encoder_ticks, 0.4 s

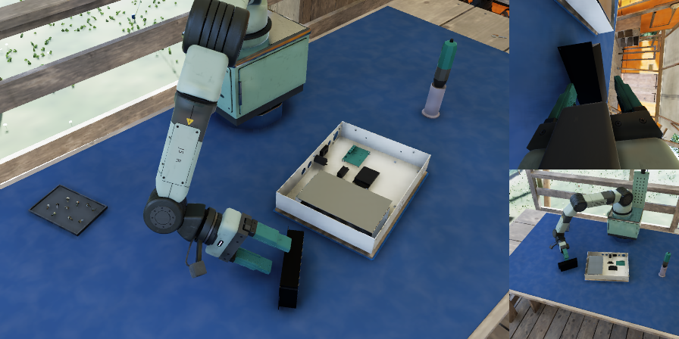R joints 44 76 -17 81 -91 -81 -66, 460 -339 67, 71 57 -42, 33 27 91, 73. Camera 876 -760 830, -55 49 -68, 67 74 0
2550,2914,1854,2971,1012,1123,1300,73

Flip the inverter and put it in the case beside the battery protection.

2441,2822,1773,3044,970,1256,1371,50
